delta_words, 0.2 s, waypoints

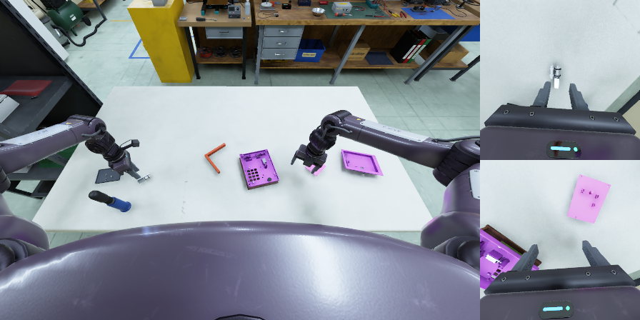R 295 666 346, 0 100 -1, 88 0 -47, 88. L -481 677 317, 10 99 -12, 50 -15 -85, 37. Base. Head 0 60. Camera 752, 0 87 50, 100 0 0

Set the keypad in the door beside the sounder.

R right 43 down 2 away 13 cw 11 L right 0 B500500500 E500500
